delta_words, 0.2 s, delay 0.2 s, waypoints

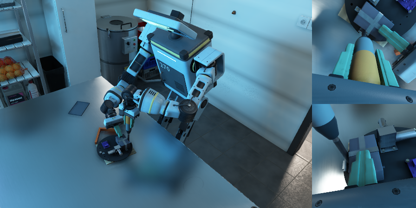R -159 1046 1076, 47 38 -79, -86 -1 -51, 0. L -107 948 1068, -4 100 -3, -81 -1 58, 34. Base. Camera 1113, 3 60 80, 100 -5 0

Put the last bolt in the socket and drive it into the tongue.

R left 1 down 19 away 3 tipaway 2 tipleft 1 L left 1 down 8 near 1 tipaway 0 close 34 B500500500
